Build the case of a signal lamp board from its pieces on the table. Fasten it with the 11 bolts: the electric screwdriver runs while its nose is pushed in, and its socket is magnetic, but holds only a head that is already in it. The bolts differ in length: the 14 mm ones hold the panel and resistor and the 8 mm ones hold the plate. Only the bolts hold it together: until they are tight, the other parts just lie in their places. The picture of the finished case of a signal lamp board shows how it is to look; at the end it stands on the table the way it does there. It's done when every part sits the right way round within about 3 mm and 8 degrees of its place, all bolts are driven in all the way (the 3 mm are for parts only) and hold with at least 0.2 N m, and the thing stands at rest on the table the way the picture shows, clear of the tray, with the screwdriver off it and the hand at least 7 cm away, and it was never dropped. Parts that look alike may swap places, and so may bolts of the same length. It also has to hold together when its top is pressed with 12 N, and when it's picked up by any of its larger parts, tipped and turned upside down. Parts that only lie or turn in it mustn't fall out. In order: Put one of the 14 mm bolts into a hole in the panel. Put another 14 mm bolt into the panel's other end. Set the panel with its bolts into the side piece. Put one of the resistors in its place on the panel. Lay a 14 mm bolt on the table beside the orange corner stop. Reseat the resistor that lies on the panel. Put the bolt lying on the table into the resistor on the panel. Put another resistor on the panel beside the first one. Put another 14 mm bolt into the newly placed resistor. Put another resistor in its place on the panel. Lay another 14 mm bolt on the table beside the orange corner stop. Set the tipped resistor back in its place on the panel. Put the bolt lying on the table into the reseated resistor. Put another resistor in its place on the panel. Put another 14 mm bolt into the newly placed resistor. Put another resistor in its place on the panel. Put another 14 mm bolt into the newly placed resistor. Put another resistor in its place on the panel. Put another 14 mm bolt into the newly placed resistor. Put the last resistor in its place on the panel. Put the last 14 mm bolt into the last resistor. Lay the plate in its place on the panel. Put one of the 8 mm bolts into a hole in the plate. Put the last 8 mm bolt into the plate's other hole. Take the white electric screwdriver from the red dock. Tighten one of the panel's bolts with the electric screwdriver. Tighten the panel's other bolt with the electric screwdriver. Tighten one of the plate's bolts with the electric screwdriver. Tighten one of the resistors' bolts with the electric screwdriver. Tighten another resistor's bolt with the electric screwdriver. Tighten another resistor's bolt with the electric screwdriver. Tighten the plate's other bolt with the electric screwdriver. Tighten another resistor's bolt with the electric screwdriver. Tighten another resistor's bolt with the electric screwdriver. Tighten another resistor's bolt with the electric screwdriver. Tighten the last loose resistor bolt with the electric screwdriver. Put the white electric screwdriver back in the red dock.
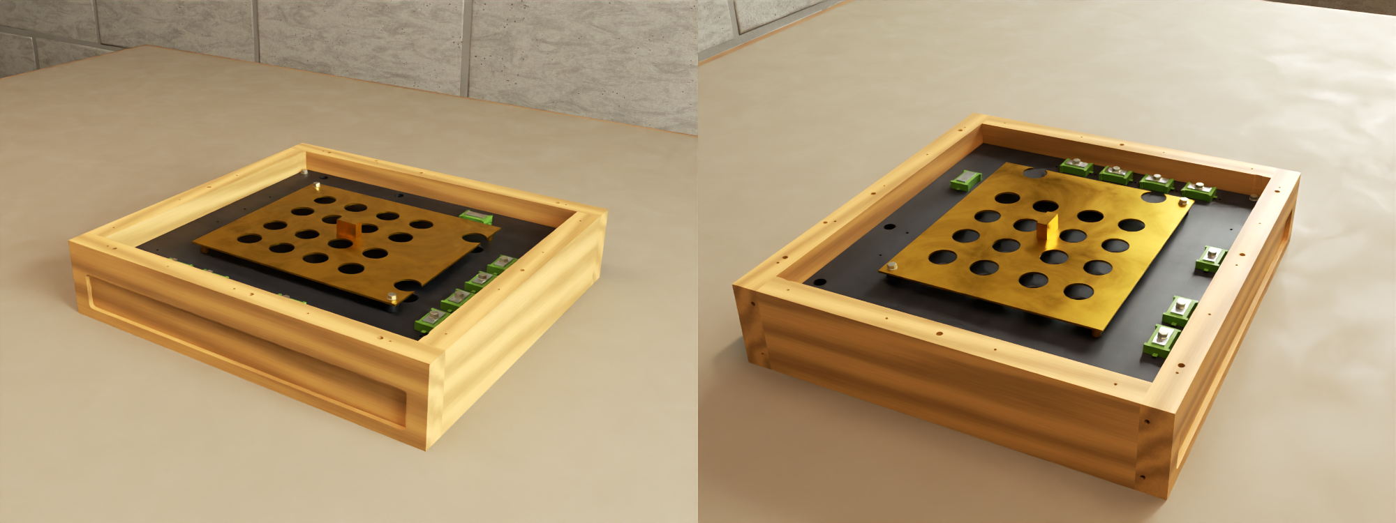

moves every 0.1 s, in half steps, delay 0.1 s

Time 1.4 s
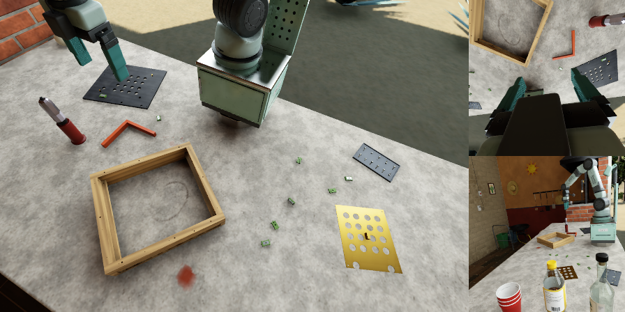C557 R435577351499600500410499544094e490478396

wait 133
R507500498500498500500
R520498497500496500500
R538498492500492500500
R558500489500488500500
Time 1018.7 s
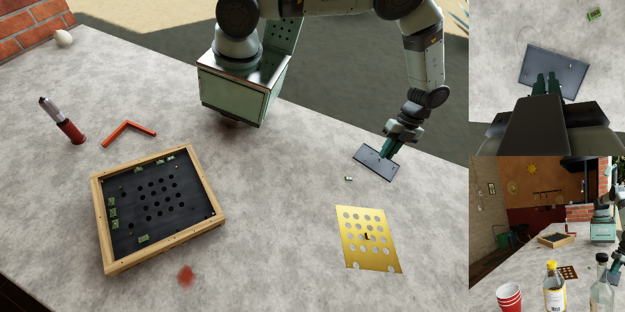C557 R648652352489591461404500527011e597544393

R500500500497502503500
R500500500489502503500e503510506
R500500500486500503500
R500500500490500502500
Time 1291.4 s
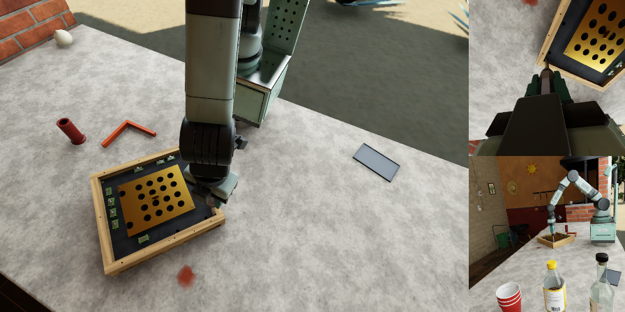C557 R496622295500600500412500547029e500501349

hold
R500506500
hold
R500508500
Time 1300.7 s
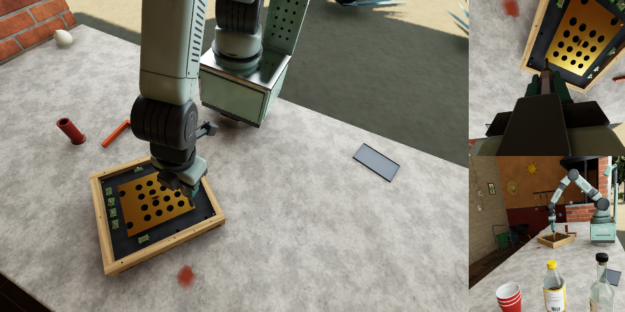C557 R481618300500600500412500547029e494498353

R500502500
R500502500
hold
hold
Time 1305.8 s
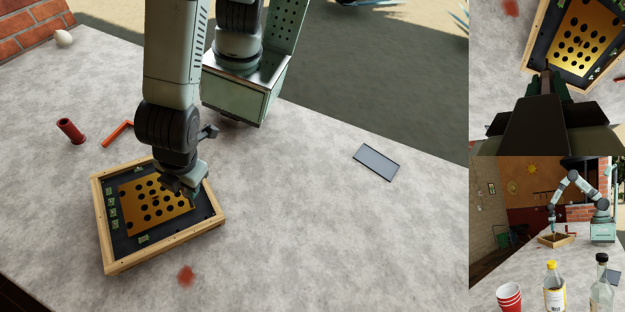C557 R481619300499600500412499547029e495499352

R499500501
hold
R499500499
R500500497
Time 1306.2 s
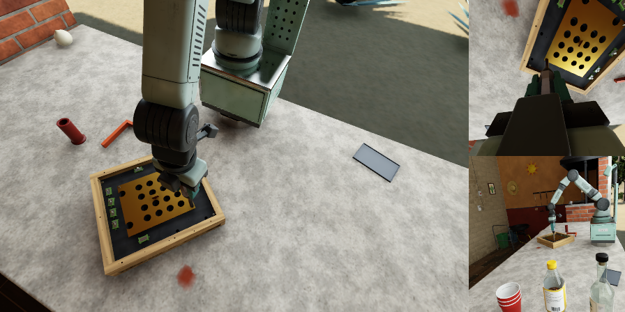C557 R481619300500600500412500547029e494499352

hold
R503500497
R503500497
R504500499
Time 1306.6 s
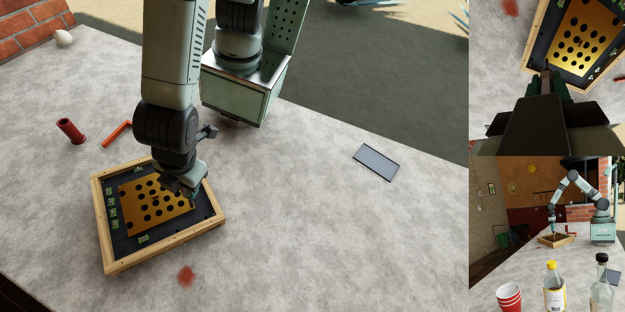C557 R481619300500600500412499547029e494499352

hold
R504500501
hold
R503500503
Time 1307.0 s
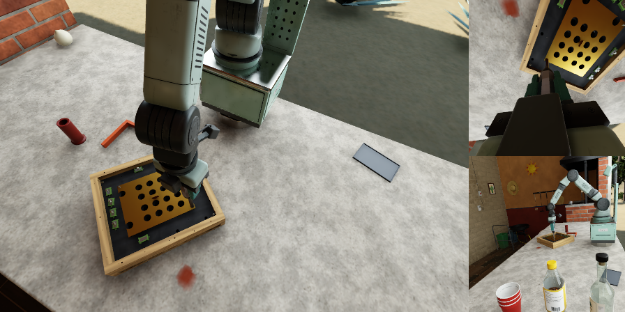C557 R481619300499600500412499547029e495499352

R500500503
R499500504
R497500503
hold
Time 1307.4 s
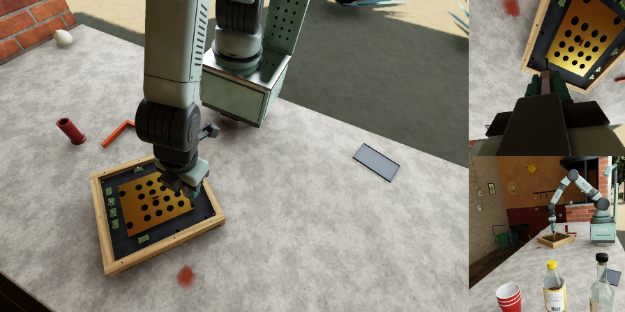C557 R481619300500600499412500547029e494499352

R497500500
R499500499
hold
R500500497
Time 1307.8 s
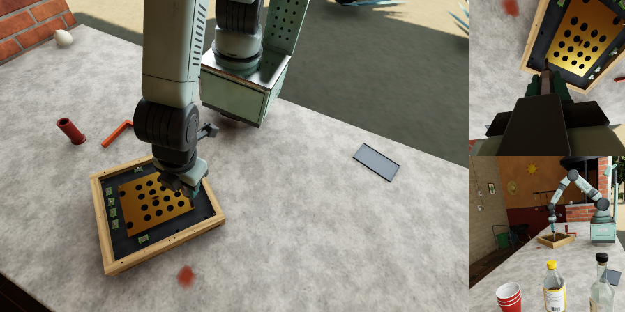C557 R481619300500600500412500547029e494499352

hold
hold
hold
hold
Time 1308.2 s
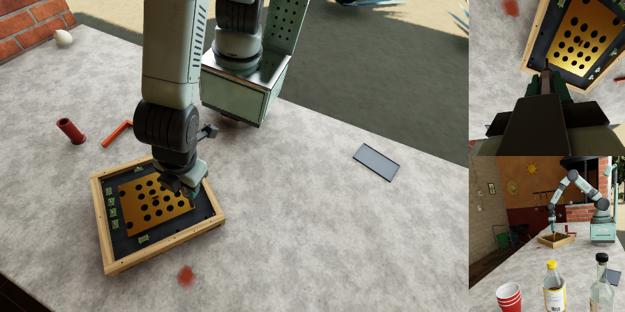C557 R481619300500600500412500547029e494499352

hold
hold
hold
hold
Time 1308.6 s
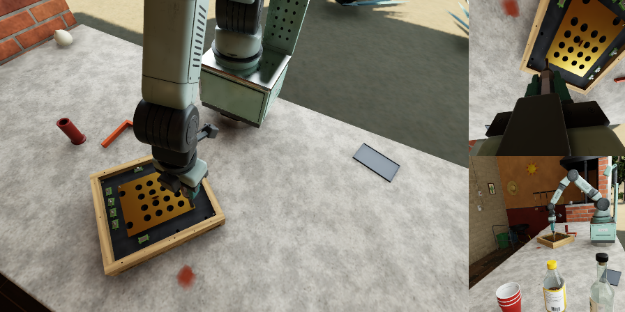C557 R481619300500600500412500547029e494499352

hold
hold
hold
hold
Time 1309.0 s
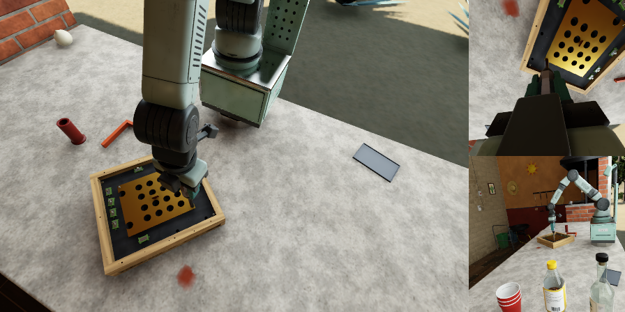C557 R481619300500600500412500547029e494499352

hold
R501498501
R503500500
R503500500
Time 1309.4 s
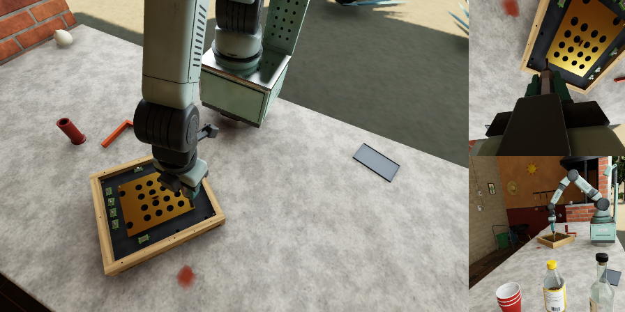C557 R481619300500600500412500547029e494499352

R501500501
hold
R499500501
hold
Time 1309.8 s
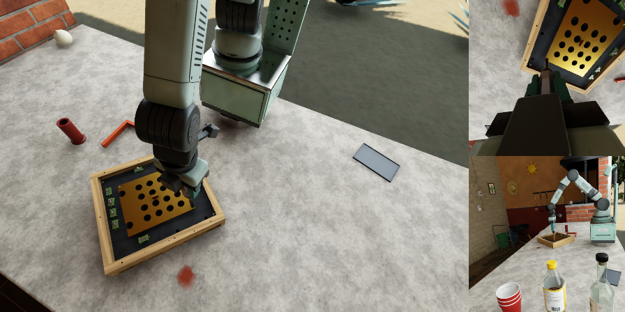C557 R481619300500600499412500547029e495499352

R499500499
hold
hold
R501500499
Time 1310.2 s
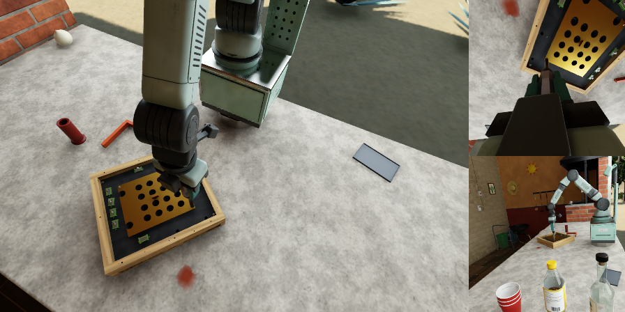C557 R481619300500600500412500547029e494499352

hold
hold
hold
R501500501
hold
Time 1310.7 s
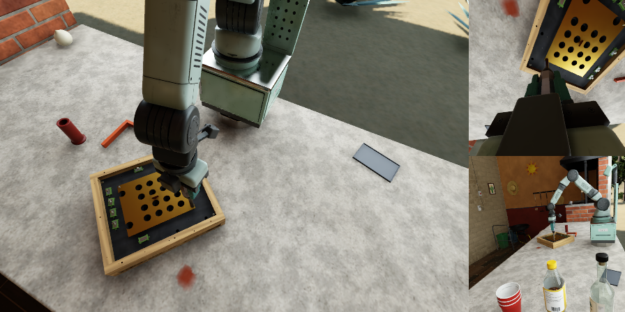C557 R481619300499600500412500547029e495499352

hold
hold
hold
hold
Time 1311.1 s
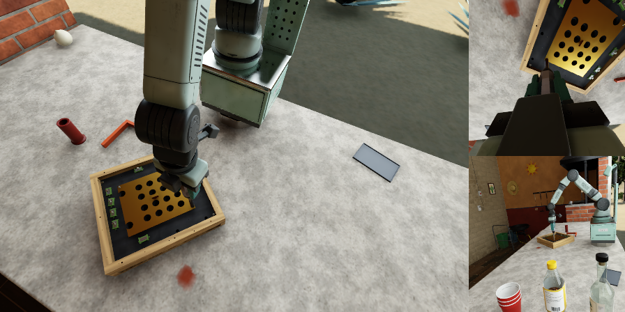C557 R481619300499600500412500547029e495499352

hold
hold
hold
hold
hold
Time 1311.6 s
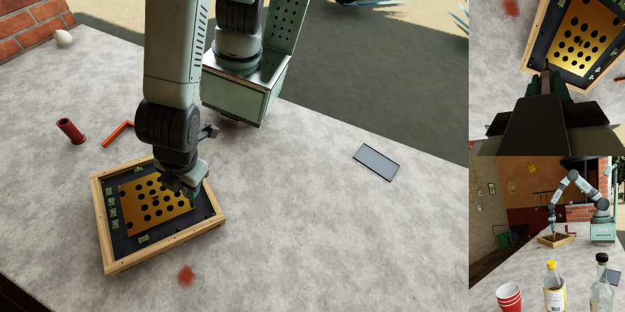C557 R481619300499600500412500547029e495499352

hold
hold
hold
hold
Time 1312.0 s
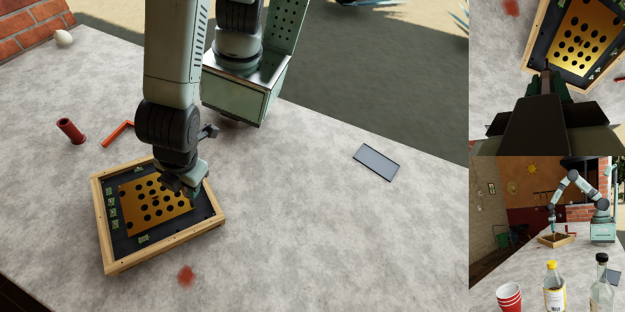C557 R481619300500600500412500547029e495499352

R499500501
R496500501
hold
R499500499
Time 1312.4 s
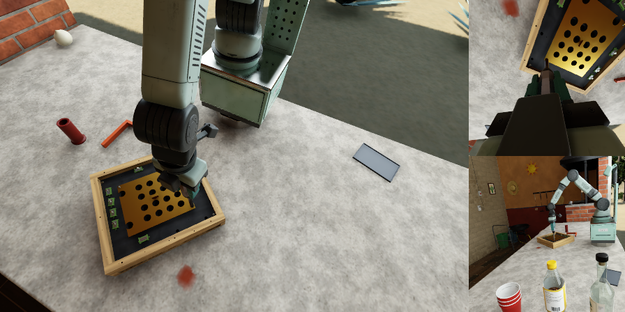C557 R481619300500600500412500547029e494499352

R500500497
R500500497
R501500496
hold
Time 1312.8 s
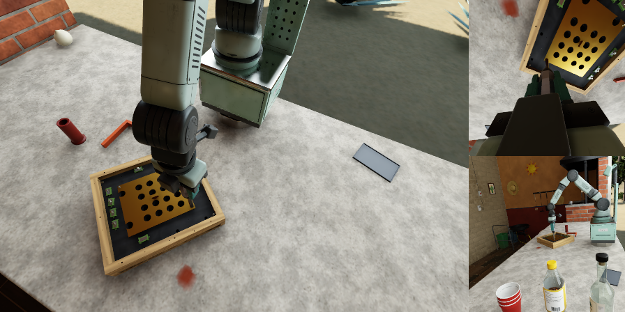C557 R481619300500600500412500547029e494499352

R504500499
R506498500
R506498500
R504500501
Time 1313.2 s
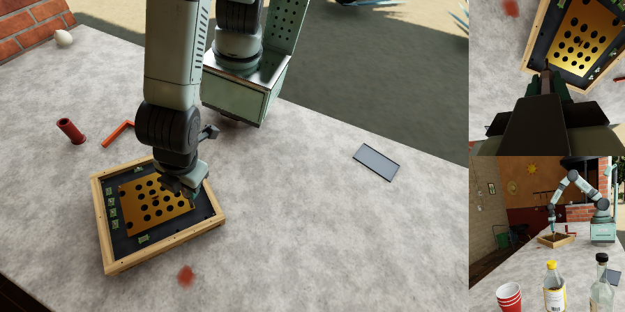C557 R481619299499600500412499547029e495499352

R503502503
R501500504
hold
R497500503
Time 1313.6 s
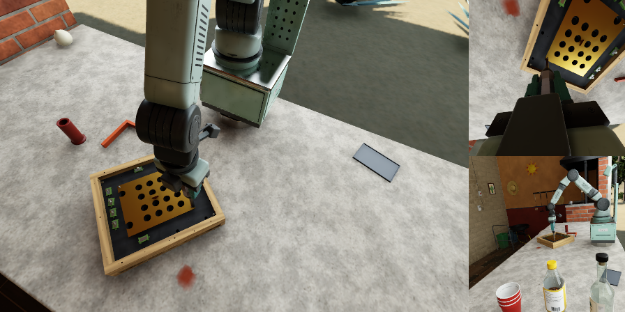C557 R482619300500600500412500547029e495499352

R497500503
R496500501
R497500500
R499500499
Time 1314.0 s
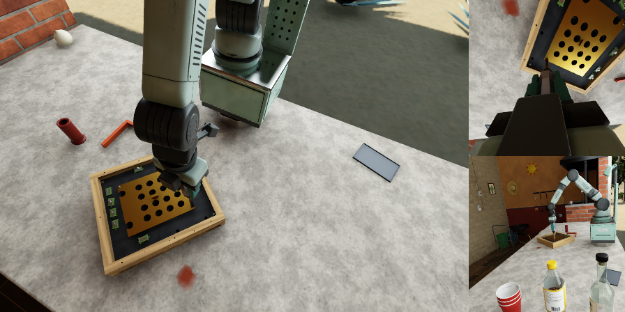C557 R481619300500600500412500547029e494499352

R500500497
hold
R501500499
hold
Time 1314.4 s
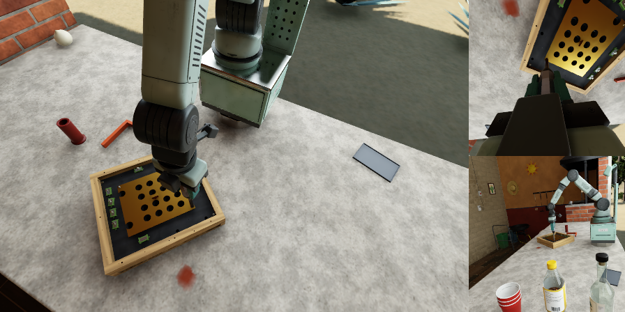C557 R481619300500600500412500547029e494499352

hold
hold
hold
hold
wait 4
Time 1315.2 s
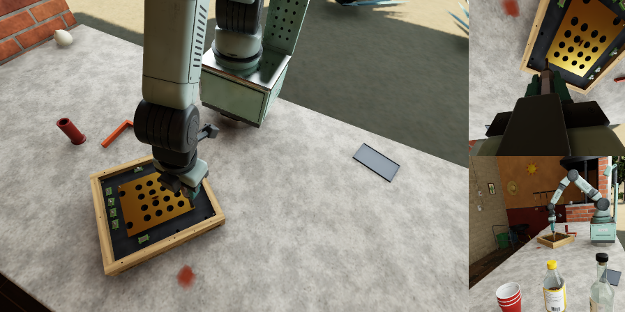C557 R481619300500600500412500547029e494499352

hold
hold
hold
hold
hold
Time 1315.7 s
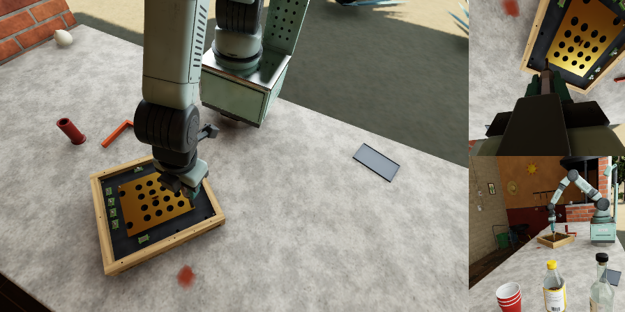C557 R481619300500600500412500547029e494499352

R501500499
hold
R501500501
hold
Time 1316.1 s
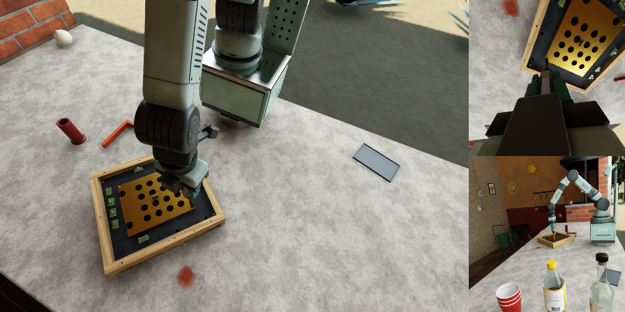C557 R481619300499600500412499547029e495499352

R499500501
hold
R499500499
hold
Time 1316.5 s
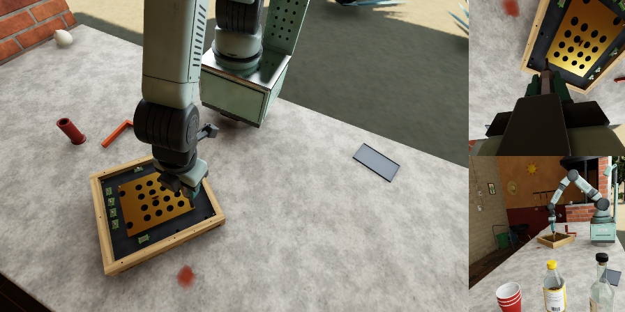C557 R481619300500600500412500547029e494499352

R500500497
hold
R501500499
hold
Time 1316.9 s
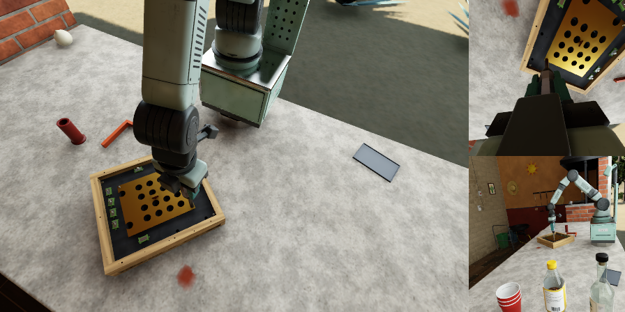C557 R481619300500600500412500547029e494499352

R501500501
hold
hold
hold
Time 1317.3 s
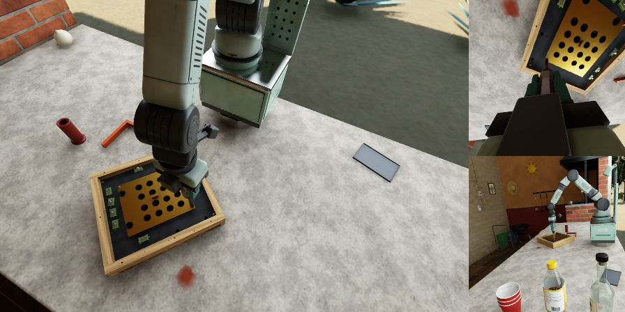C557 R481619300499600500412500547029e495499352

hold
hold
hold
hold
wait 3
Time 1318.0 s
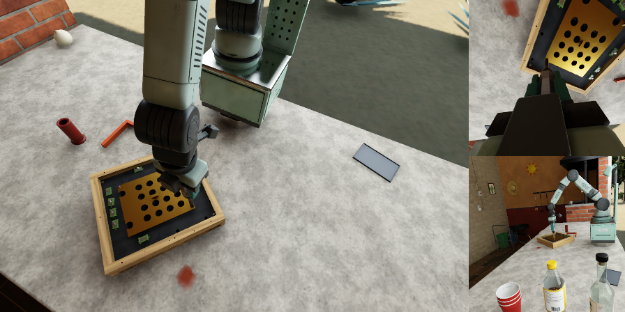C557 R481619300499600500412500547029e495499352

hold
R500494500
R500490500
R500486500
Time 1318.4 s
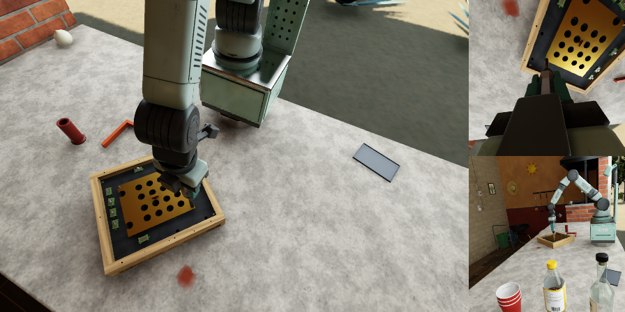C557 R481619300500600500412500547029e494499352

R501482499
R500476500
R499474501
R500478503
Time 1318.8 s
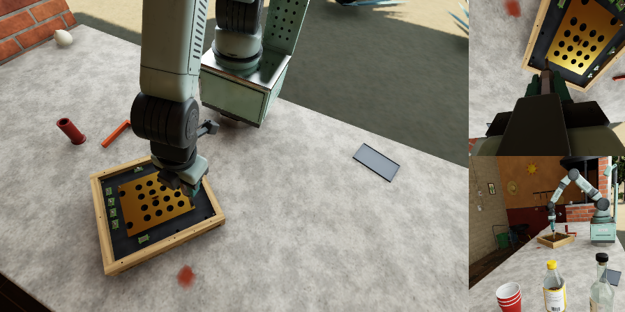C557 R481615300500600500412500547029e495497354

R503484503
R501492501
hold
hold
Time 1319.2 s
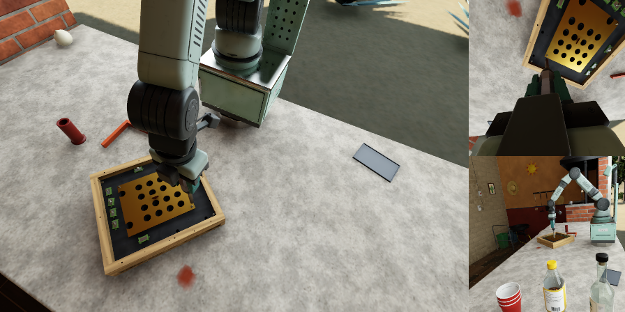C557 R481612300500600500412500547029e495496356

hold
R500498500
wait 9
R500500500
R500504500
R497506500
R496508499
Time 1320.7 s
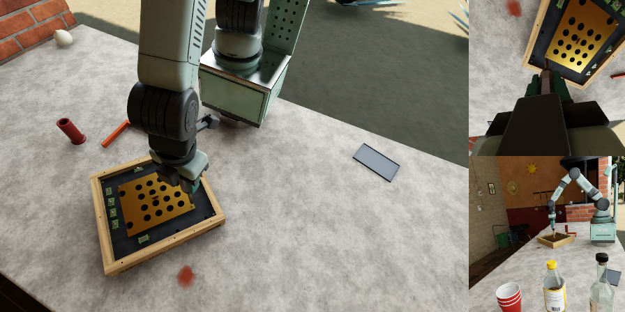C557 R481613300500600500412500547029e495496356

R497508497
R499508499
R499508499
R497508500
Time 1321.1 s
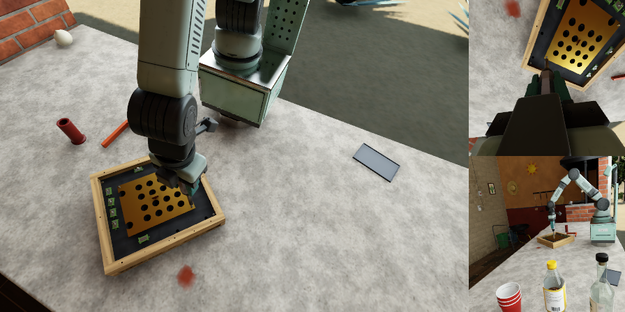C557 R481615300500600500412500547029e495497354

R499508499
R500508500
R500508500
R500506500
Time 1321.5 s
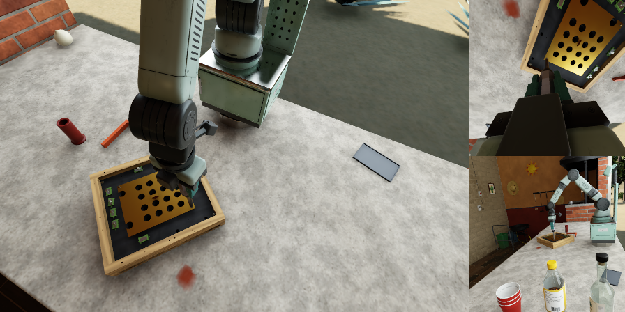C557 R480617300500600500412500547029e494498353

R500504500
R500504500
R500504500
hold
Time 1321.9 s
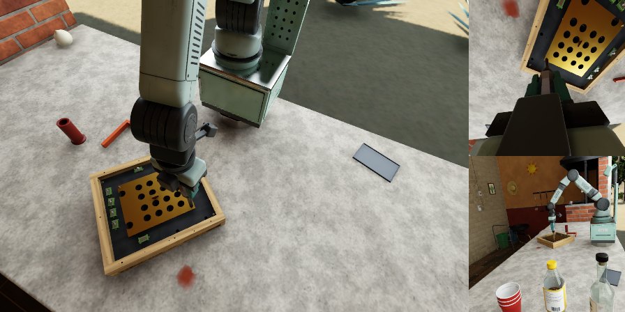C557 R480619300500600500412500547029e494499352

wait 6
R500500500
hold
R500502500
hold
hold
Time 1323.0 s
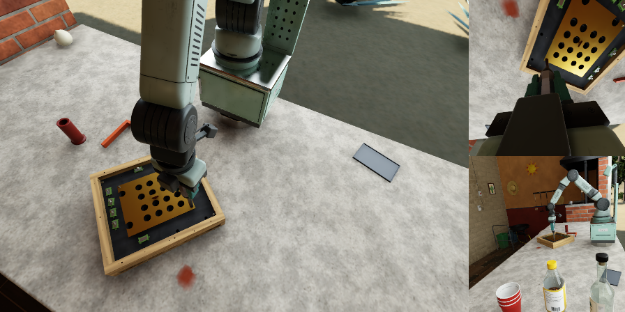C557 R480619300500600500412500547029e494499352

R501500501
hold
R501500501
hold
